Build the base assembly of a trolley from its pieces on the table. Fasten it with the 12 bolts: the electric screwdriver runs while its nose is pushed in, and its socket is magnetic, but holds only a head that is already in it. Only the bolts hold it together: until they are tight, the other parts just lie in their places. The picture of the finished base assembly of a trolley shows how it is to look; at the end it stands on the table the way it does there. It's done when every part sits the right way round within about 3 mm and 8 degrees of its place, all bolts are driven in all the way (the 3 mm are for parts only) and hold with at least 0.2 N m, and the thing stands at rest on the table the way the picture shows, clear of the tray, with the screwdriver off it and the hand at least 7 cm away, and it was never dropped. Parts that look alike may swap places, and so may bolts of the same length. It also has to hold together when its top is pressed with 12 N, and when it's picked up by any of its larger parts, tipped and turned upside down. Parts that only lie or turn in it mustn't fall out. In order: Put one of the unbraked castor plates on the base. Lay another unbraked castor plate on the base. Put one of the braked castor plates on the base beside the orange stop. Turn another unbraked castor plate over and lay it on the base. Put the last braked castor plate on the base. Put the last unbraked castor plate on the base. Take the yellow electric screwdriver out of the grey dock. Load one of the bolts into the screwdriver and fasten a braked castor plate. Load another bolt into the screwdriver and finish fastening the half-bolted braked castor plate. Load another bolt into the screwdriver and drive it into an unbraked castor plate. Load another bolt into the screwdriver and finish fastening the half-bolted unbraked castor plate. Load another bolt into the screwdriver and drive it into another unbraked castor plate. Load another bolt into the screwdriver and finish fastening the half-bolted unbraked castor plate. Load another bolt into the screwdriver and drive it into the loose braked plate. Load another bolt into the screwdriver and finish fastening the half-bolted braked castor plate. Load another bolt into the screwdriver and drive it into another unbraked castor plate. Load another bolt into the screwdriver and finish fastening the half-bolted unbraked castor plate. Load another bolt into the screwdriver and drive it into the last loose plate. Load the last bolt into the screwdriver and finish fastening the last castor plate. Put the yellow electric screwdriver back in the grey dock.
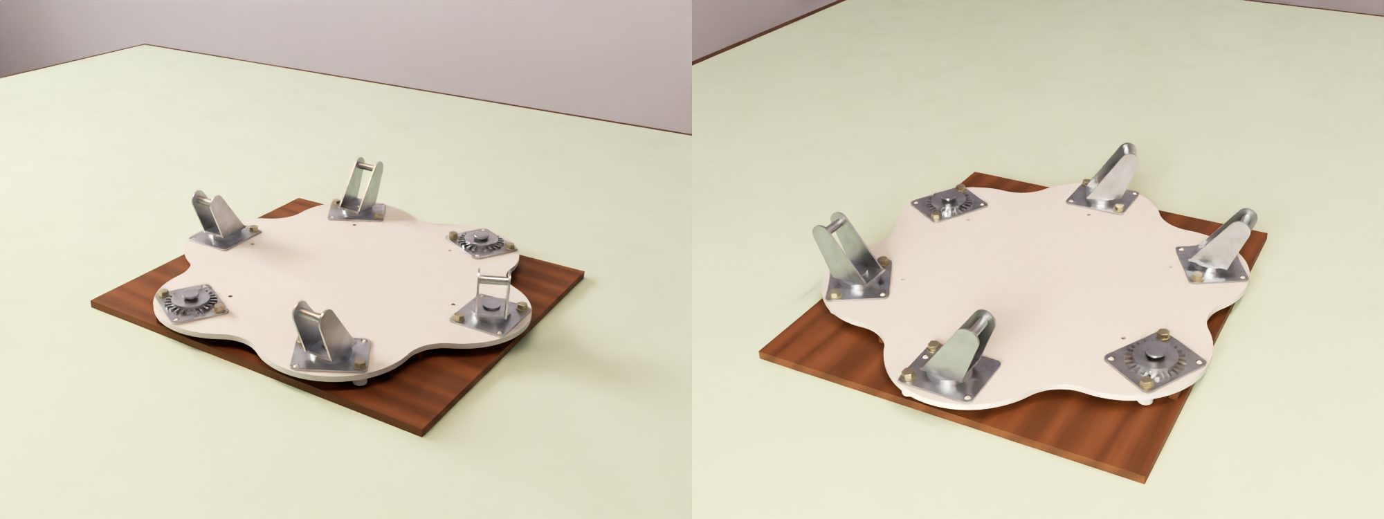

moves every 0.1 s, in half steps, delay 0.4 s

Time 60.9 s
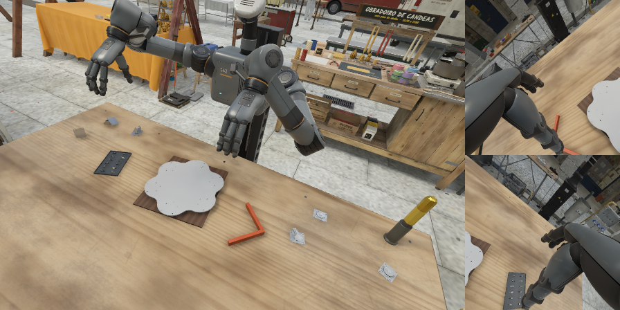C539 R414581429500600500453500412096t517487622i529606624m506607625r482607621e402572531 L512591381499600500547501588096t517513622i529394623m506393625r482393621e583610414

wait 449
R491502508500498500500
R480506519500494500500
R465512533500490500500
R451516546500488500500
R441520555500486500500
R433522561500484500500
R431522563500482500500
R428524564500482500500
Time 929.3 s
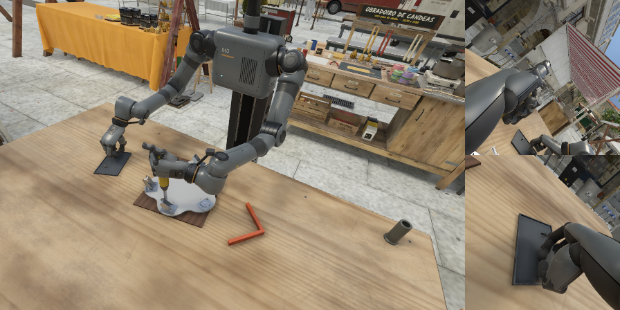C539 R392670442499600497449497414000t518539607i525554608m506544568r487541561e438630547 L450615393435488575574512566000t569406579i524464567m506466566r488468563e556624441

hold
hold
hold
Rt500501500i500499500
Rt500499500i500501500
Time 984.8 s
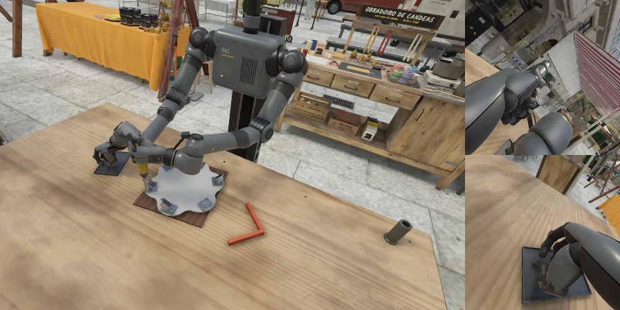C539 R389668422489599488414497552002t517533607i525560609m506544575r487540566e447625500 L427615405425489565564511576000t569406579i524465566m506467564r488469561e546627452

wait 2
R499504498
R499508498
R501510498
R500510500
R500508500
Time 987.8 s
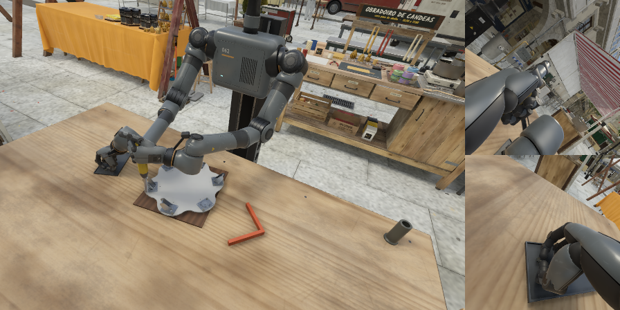C539 R389672422489599488415497553000t518538606i525555607m506544570r487540561e448624499 L427615405425489565564511576000t569406579i524465566m506467563r488469561e546627452

R499502498t499497502m500500506r500500506
Rm500500503
hold
Rt499497502
hold
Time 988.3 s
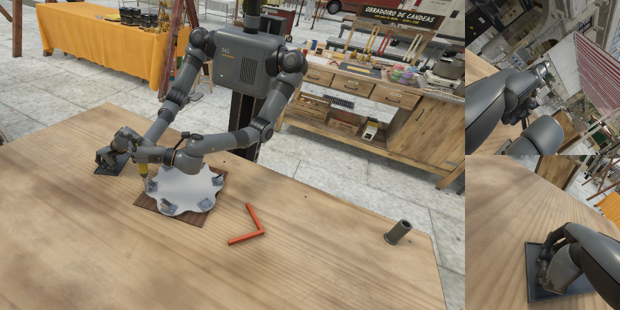C539 R389672422489599488415497553000t518538607i525555609m506544572r487540564e448624499 L427615405425489565564511576000t569406579i524465566m506467563r488469561e546627452

hold
Rt500502501i500496500
Rt500504500i500495500
Rt500504500
R498504499t500500499i500499499
Rt501502498i500497497m500500498r500500498
Rm500500497r500500497
Ri500496498m500500497
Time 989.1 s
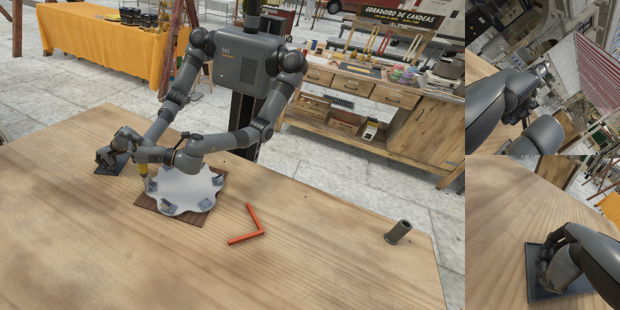C539 R389672422489599488415497553000t517539608i524553609m506544575r487540567e448624499 L427615405425489565564511576000t569406579i524465566m506467563r488469561e546627452

Rm500500497r500500497
Rm500500497r500500497
Ri500497498m500500497r500500497e509502497
R501500498t501503499m500500497r500501497
R501496498i500496498
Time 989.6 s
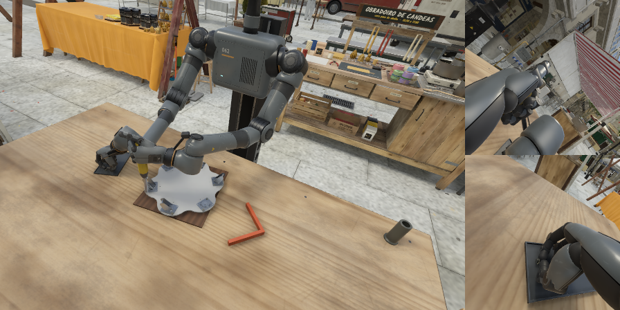C539 R389672422489599488415497553000t517539607i524552609m506544572r487540564e448624499 L427615405425489565564511576000t569406579i524465566m506467563r488469561e546627452

R499490498
R499488498t501504498i500496497
R499490498t501505498i500495497
Rt501504499i500496498m500501499
Rt501503499i500497498m500501500
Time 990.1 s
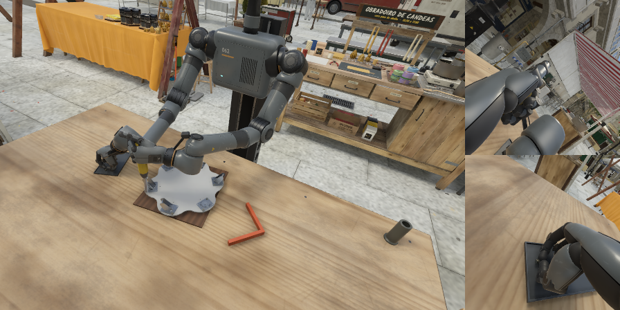C539 R390671422489599488415497553000t517539607i524552609m506544568r487541560e449625499 L427615405425489565564511576000t569406579i524465566m506467563r488469561e546627452

R500500500m500500501r500500501
hold
R499502498
Rr500500501
hold
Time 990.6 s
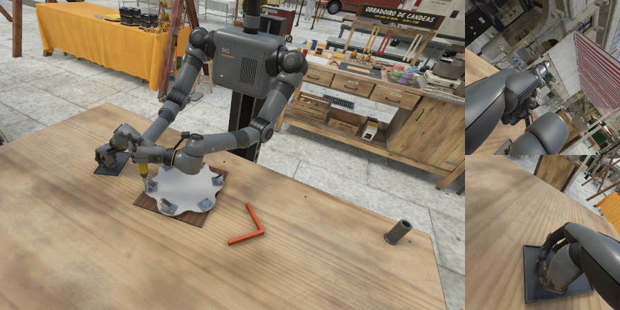C539 R389669422489599488415497553000t517539607i524551609m506544567r487542559e449625499 L427615405425489565564511576000t569406579i524465566m506467563r488469561e546627452

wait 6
Rm500500501
hold
hold
hold
hold
Ri500496497
hold
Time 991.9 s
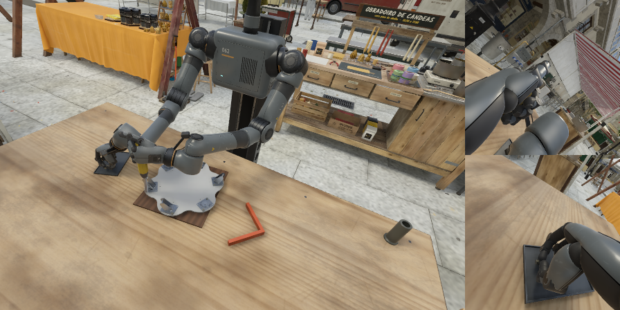C539 R390669422489599488415497553000t517539607i524552609m506544569r487542561e449625499 L427615405425489565564511576000t569406579i524465566m506467563r488469561e546627452

hold
hold
hold
hold
hold
hold
hold
hold
hold
hold
hold
hold
hold
hold
hold
Rt502503499
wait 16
R500494500 L501508496
R502476501498498499500 L501500496
R510460501492492500500 L501488498e510498488
R529456507479480500500e493530565 L501474498e520494477
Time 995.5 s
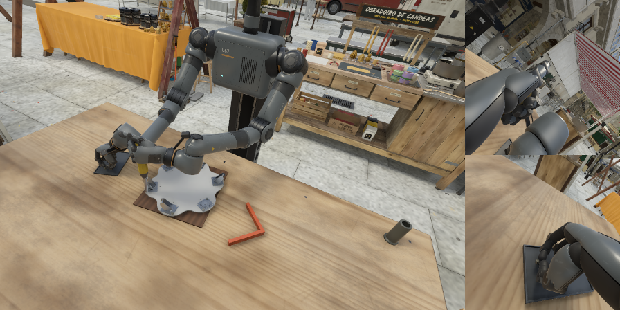C539 R390669422489599488415497553000t517539607i524552609m506544569r487542561e449625499 L427615405425489565564511576000t569406579i524465566m506467563r488469561e546627452

R548460513467468498500 L502454499e524490468
R558470516460462494500 L501426502e530482455
R560478516459460492500 L509420513498504501500e542476444
R559486514458458487500 L524422532498512501500e548480452
R557490513458458485500 L539438552500520500500
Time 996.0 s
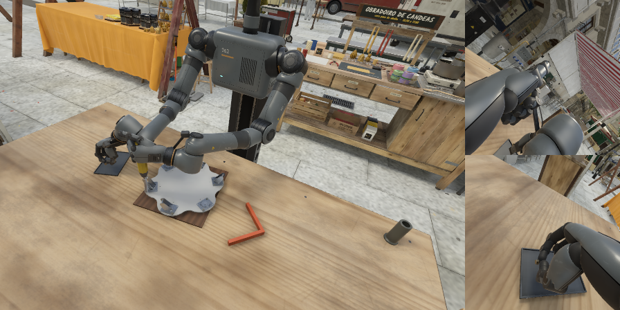C539 R393662422490597479411501546000t517539607i524552609m506544569r487542561e448628506 L427613404425488565564510576000t568406579i524465566m506467563r488469560e548626449

R555490512462460482500e519508589 L549452565501526498500
R555492512462460480500 L553462573498530499500
R555492511463458476500 L554466575498532499500
R555492511464460474500 L553470573500532500500
R556492509465460471500 L553472573500532500500
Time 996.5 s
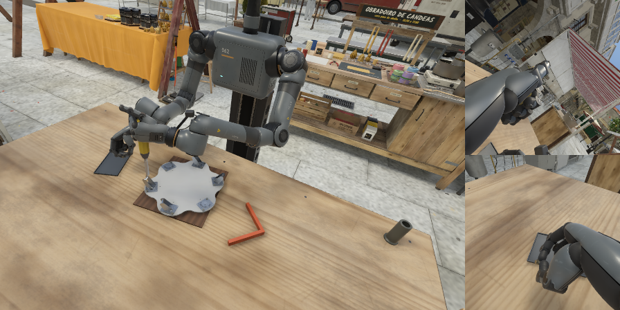C539 R409655425514582444402520506000t517539607i524551609m506544569r487542561e455637533 L432594411431487571570511571000t568406579i524466566m506467563r488469560e559622438

R554494508468458467500 L548472569498530499500e524500497
R554494508473458467500 L542474561498526499500
R552494508475460465500 L534480548498522499500
R553494504476460463500 L524486530499516502500m500496494
R554494502478460462500 L516492517499510502500
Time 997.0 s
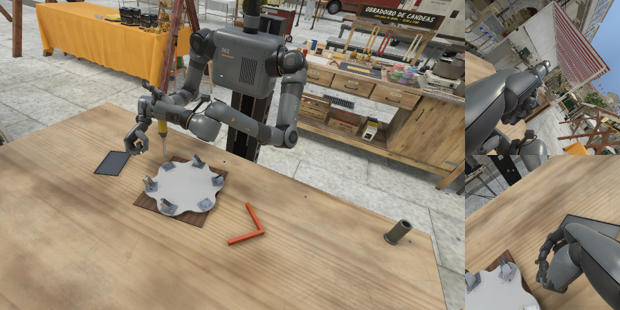C539 R426652427553553434415535461000t517539607i524551609m506544569r487542561e456636552 L448585432453486587587510549000t568406579i524465566m506467563r488469560e569624439

R554492502483462461500 L506496508
R552490501487466467500
R546486499491472474500
R543482496493480481500
R540482493498488487500
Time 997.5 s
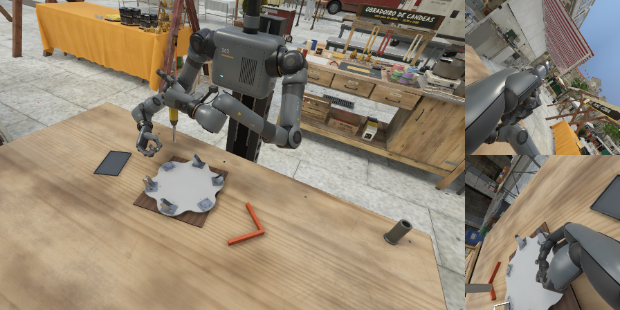C539 R445648429589511455455544422000t517539607i524551609m506544569r487542561e446632554 L457580444469486594594511533000t568406579i524465566m506467563r488469560e572624439

R536480492500494494500
R531480493
R523486494
R511494497
hold
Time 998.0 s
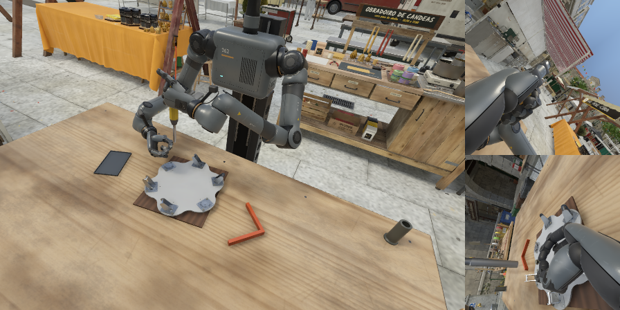C539 R456644429596491473479545413000t517539607i524551609m506544569r487542561e446633550 L456580444469486594594511533000t568406579i524465566m506467563r488469560e572624439

hold
hold
hold
hold
hold
hold
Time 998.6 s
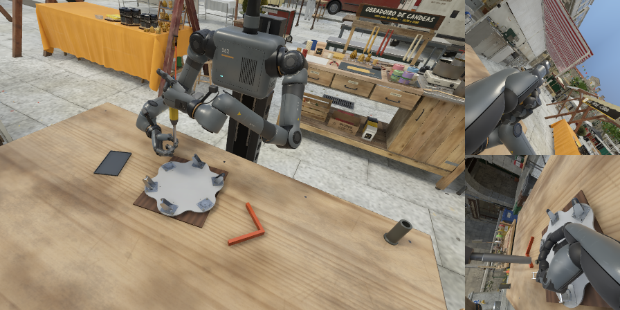C539 R461641428596491474480545413000t517539607i524551609m506544569r487542561e447634549 L456580444469486594594511533000t568406579i524465566m506467563r488469560e572624439

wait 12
R499498502502502501500
R499496502506508502500
R499496502508516500500
R499496502508522500500
R499494502506524500500
R501492502502524501500
R503494503500522500500
R502496501500518500500
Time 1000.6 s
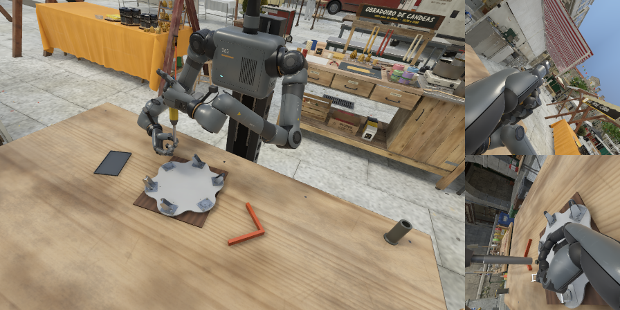C539 R461640428594492467475548416000t517539607i524551609m506544569r487542561e448633552 L456580444469486594594511533000t568406579i524465566m506467563r488469560e572624439

R502496501500512500500
hold
hold
hold
hold
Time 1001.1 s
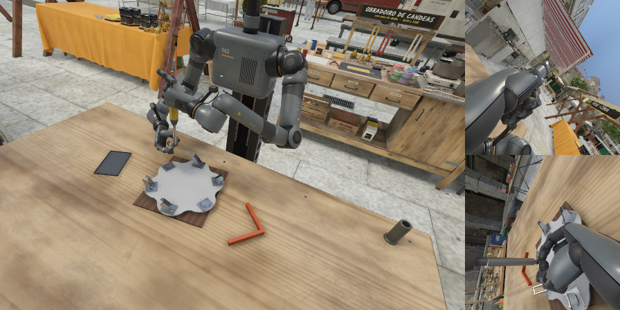C539 R460639428585494448458551425000t517539607i524551609m506544569r487542561e455634559 L457580444469486594594511533000t568406579i524465566m506467563r488469560e572624439

hold
Rt501502500
hold
hold
hold
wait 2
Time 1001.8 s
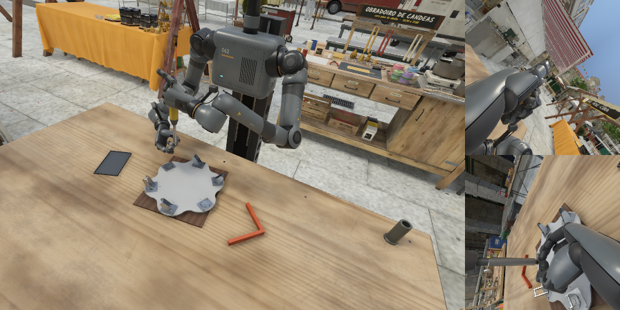C539 R461639428584494446457551426000t517539607i524551609m506544569r487542561e456634560 L457580444469486594594511533000t568406579i524465566m506467563r488469560e572624439

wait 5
R500498500
R499496502
R499494502
R500494500
R500496500
R499496502
hold
R499498502
R499498504 L502500501498500499500
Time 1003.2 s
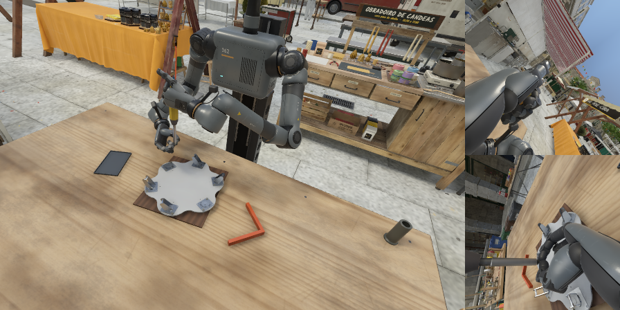C539 R460638428584494446457551426000t517540607i524551609m506544569r487542561e456634560 L456580444469486594594511533000t568406579i524465566m506467563r488469560e572624439

R497498503
R497498503
L500498500
hold
R501500498t501502499
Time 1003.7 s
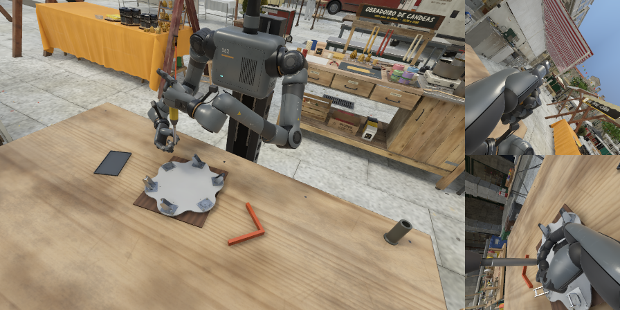C539 R460637428584494446456551426000t517540607i524552609m506544569r487542561e456634560 L457580444469487594594511533000t568406579i524465565m506467563r488469560e572624439

R503500497
R505500497
R505500497
R503498497
Lr500497495
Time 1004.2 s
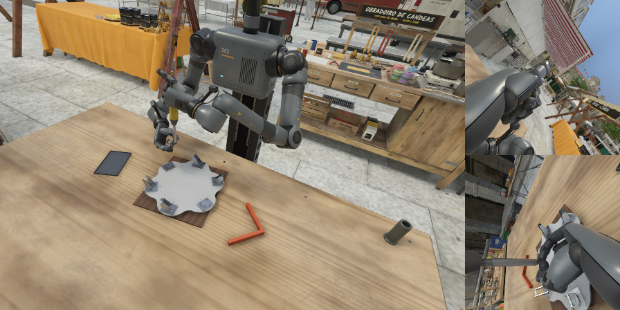C539 R460637428584494447457551426000t517540607i524551609m506544569r487542561e456634560 L457580444469486594594511533000t568406579i524465565m506467563r488469560e572624439

R499498502
hold
R499498504
R499500504500506500500
R499500502500512500500
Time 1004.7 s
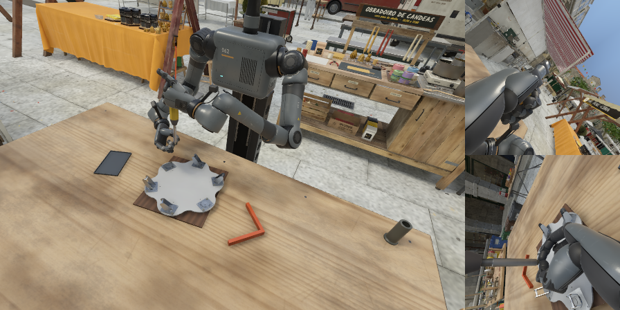C539 R460637428584494447457551426000t517540607i524551609m506544569r487542561e456634560 L457580444469487594594511533000t568406579i524465565m506467563r488469560e572624438

R501498502500514500500
R501498502498516499500
R502500501500506500500
R501500498500492500500
R499502498500486500500
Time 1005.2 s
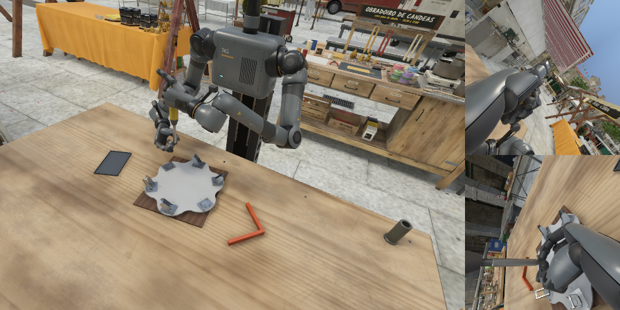C539 R460637428582494443453551428000t517540607i524551609m506544569r487542561e458634561 L456580444469487594594511533000t568406579i524466565m506467563r488469560e572624439

R498502499500484500500
R499500502500484500500
R500498500500484500500
R500500500502484501500
R498500499502484501500
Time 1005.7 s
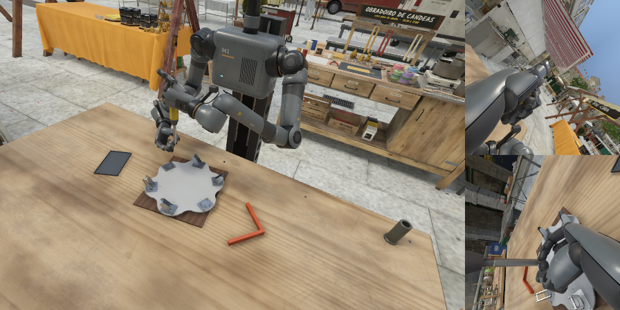C539 R460637428581493442453550428000t517539607i524551609m506544569r487542561e458634561 L457580444469486594594511533000t568406579i524466565m506467563r488469560e572624439

R498500499500490500500
R500498500
hold
hold
hold
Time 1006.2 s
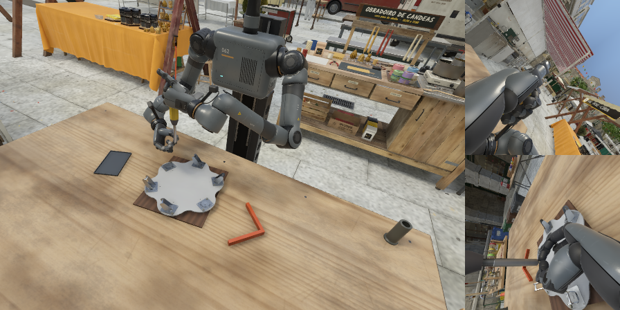C539 R460637428589494455464551422000t517539607i524551609m506544569r487542561e450633557 L457580444469486594594510533000t568406579i524465565m506467563r488469560e572624439

R500502500
R500506500
R499508502
R499510502
R499512502
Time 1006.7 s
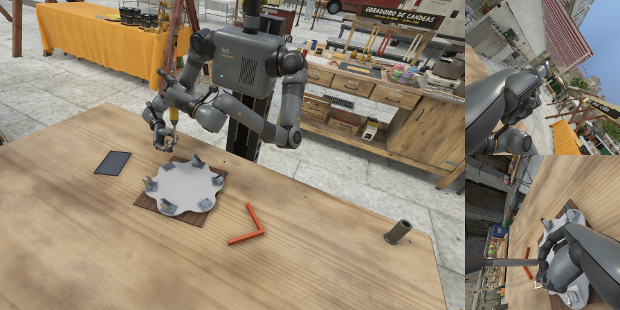C539 R460637428590494457466551421000t517539607i524551609m506544569r487542561e449633557 L457580444469486594594511533000t568406579i524465565m506467563r488469560e572624439

R502508501t501504498m500500499
R502506501r500500499
R500504500t501505498i500496498m500500498
Rm500500498r500500498
Rt501505498i500495498m500500498r500501498
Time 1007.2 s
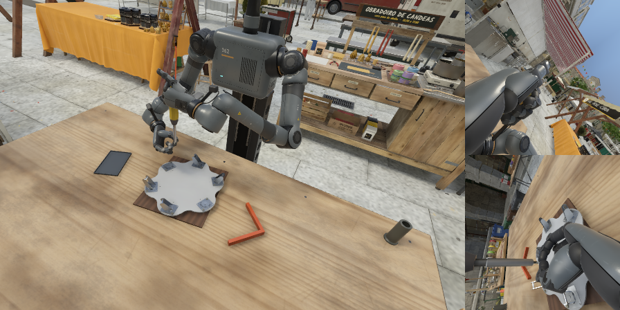C539 R460639428590494457466551421000t518540607i524550608m506544569r487542561e450633557 L457580444469486594594511533000t568406579i524466565m506467563r488469560e572624439

Rt501506497i500494497m500501498r500501498
Rm500501498r500501498
Rt501507497i499494496m500501498
Rr500500499
Rm500500499r500500499
hold
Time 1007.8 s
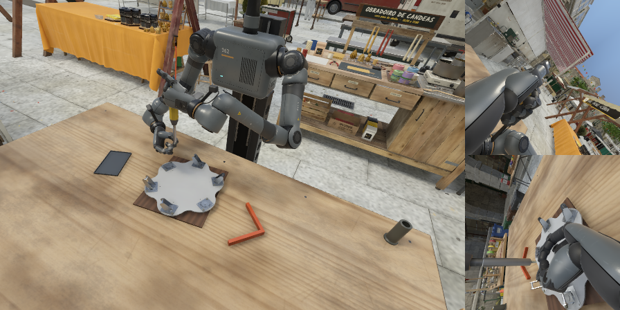C539 R460640428590493457466551421000t517541607i524549608m506545566r487542558e450633557 L457580444469486594594511533000t568406579i524466565m506467563r488469560e572624439

hold
hold
hold
Rr500500501
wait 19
R498502501i500495497m500500501
R485510508t501503498i500498498m500499503r500499502
R468520515501498502500t501500500i500501500m500498507r500498506
R449522524505498510500t500492501i501509501m500499508r500498508
R430516531508496521500t500491501i501510501m500500507r500499507 L498498499
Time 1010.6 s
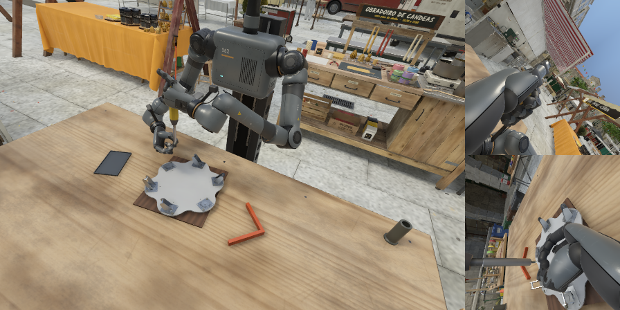C539 R460640428590493457466551421000t517542607i524549608m506545564r486543557e450633557 L457580444469486594594511533000t568406579i524466565m506467563r488469560e572624439

R416504535516494536500m500501505 L495490496498498499500
R407488537521492546500 L491482489498496499500
R405480536522492553500m500500501 L481494473498492499500
R410480533521492554500 L469512459498488499500
R413480532522492553500 L459524448500484500500
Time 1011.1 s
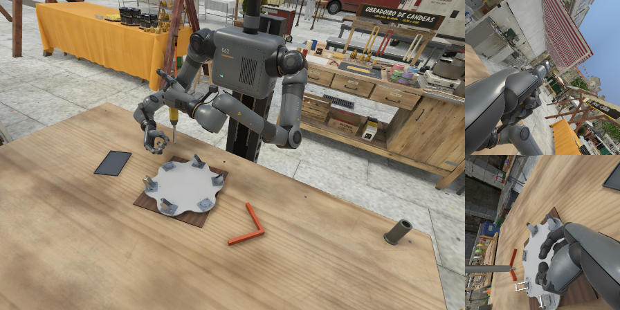C539 R446645434591506459461551423000t517535608i525558609m506544573r487540566e445630559 L456580443469486594594511533000t568406579i524466565m506467563r488469560e572624438

R410478533521492554500 L452532437501482498500
R410480533519492554500 L452538437499480498500
R412482534519492554500 L455540440499480498500
R414484534519492556500 L463544451499484498500
R416484535517492555500 L472548462499488498500
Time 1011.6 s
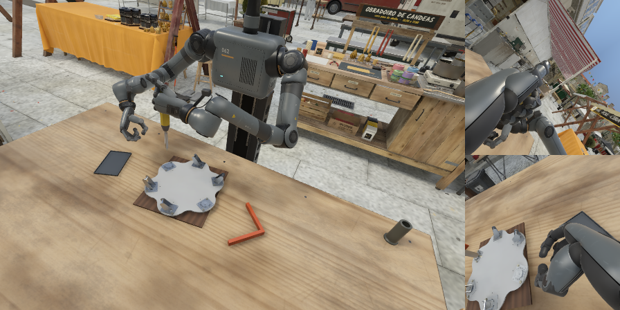C539 R420642444577557471443542429002t517533608i525560609m506544575r487540567e427616562 L448582433459486590590510542000t568406579i524465565m506467563r488469560e567622437

R419486534515492555500 L484554478498492499500
R419488534515492555500 L493560489e494508513
R428490530513492548500 L499556498
R442492526511494541500 L500544500499498498500
R459494519508496530500 L499532502e503504505
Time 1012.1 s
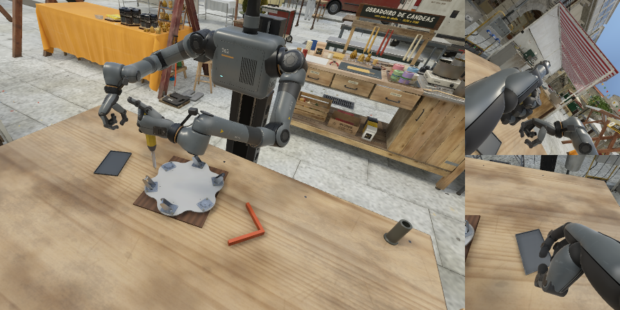C539 R395639454538592489432520430002t517533608i525560609m506544575r487540567e416602565 L437595419447487584583509554000t568406579i524465565m506467563r488469560e559622437

R476496511505498518500 L501524502e503498497
R488500505501498509500 L502514501
R498500501
hold
hold
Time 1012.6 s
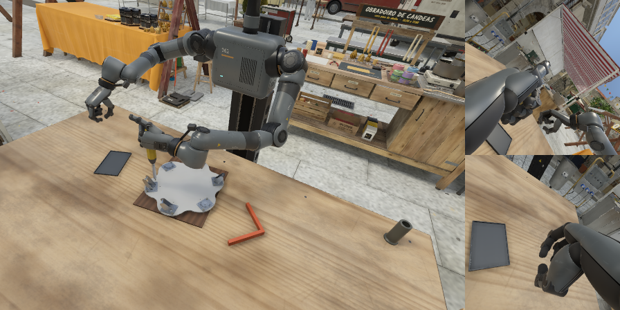C539 R377636461502600500432501427002t517533608i525560609m506544575r487540567e414594568 L436608418445487583583509556000t568406579i524465565m506467563r488469560e557624441

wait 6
L499500502
L499502502
L499504502
L501504502
L501504502
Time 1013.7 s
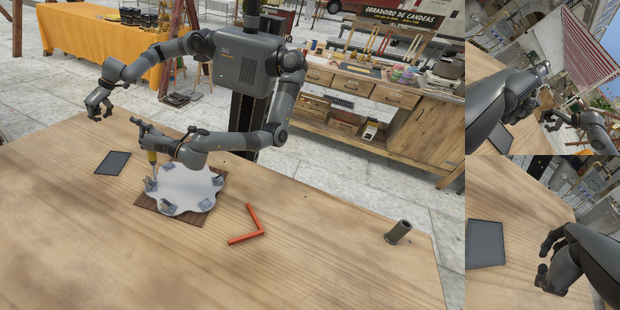C539 R376637462500600500432500426002t517533608i525560609m506544575r487540567e414594568 L436609418445487583583508556000t568406579i524465565m506467563r488469560e558624440

hold
L500502500
hold
L500500500
L502500501
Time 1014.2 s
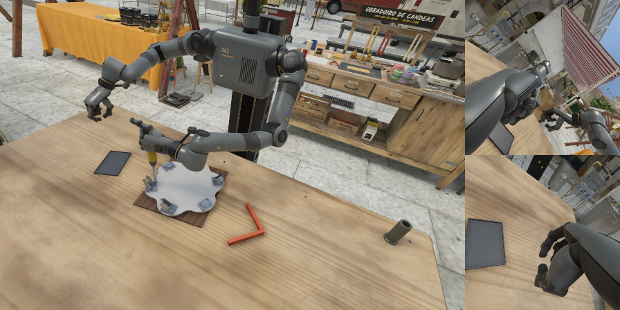C539 R376637462500600500432500426002t517533608i525560609m506544575r487540567e414594568 L436611418445487583582508556000t568406579i524465565m506467563r488469560e558624441

L502500501
hold
hold
hold
hold
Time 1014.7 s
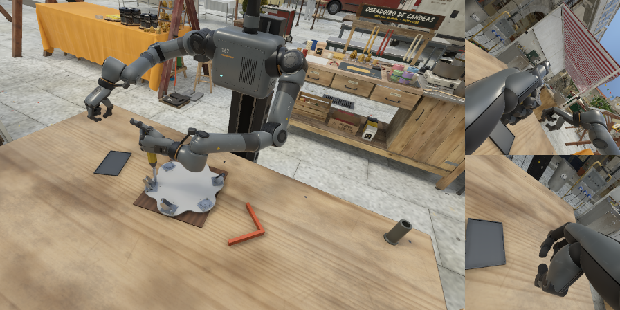C539 R376637462500600500432500426002t517533608i525560609m506544575r487540567e414594568 L436611418445487583583508556000t568406579i524465565m506467563r488469560e557624441

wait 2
L499502502
L499508502
L500512500
L502512501
L502514501
hold
L499510498
L501512498
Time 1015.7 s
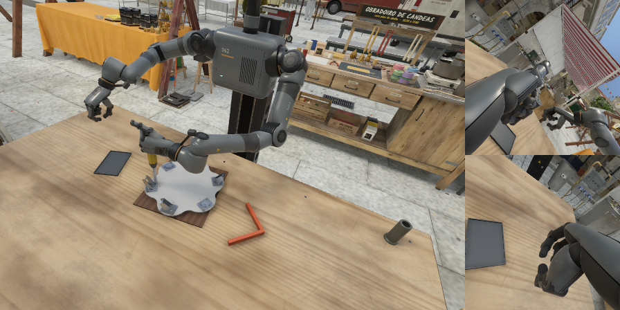C539 R376637462500600500432500426002t517533608i525560609m506544575r487540567e414593568 L436613418445487583583509556000t568406579i524465565m506467563r488469560e557624442

hold
hold
hold
hold
Le485512523
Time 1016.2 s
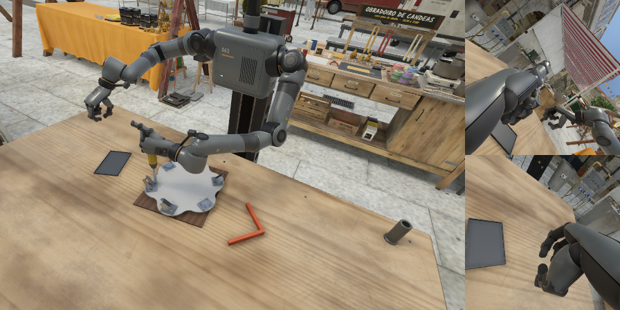C539 R376636462500600500432500426002t517533608i525560609m506544575r487540567e414594568 L436614419445488583583509556000t568406579i524465565m506467563r488469560e557624442

L501510496
L501512498
L501512498
hold
L501512496
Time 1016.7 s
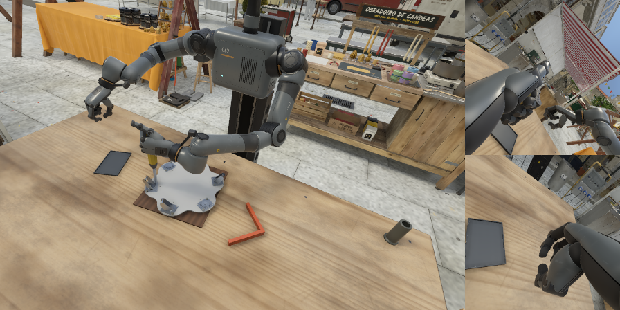C539 R376636462500600500432500426002t517533608i525560609m506544575r487540567e414594568 L436614419445489583583509556000t568406579i524465565m506467563r488469560e556625443

L501514498
hold
hold
hold
L501512496
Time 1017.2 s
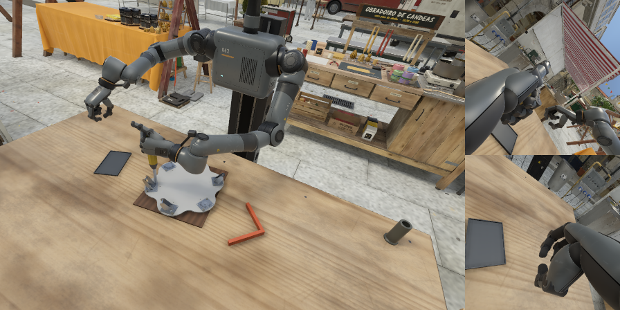C539 R376636462500600500432500426002t517533608i525560609m506544575r487540567e414594568 L436614419445489583582509556000t568406579i524465565m506467563r488469560e555626444

hold
L501512498
L501514498
hold
hold
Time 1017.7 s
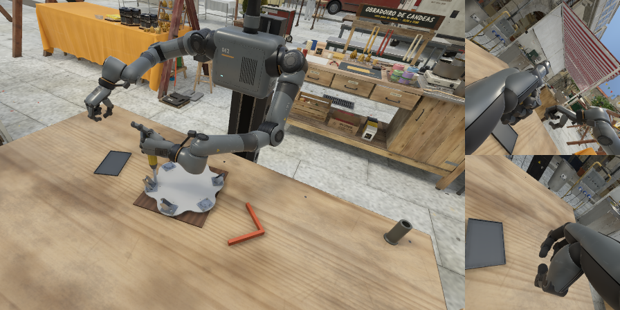C539 R376636462500600500432500426002t517533608i525560609m506544575r487540567e414594568 L436615419445489583582509556000t568406579i524465565m506467563r488469560e555626444

hold
hold
hold
hold
L503512497
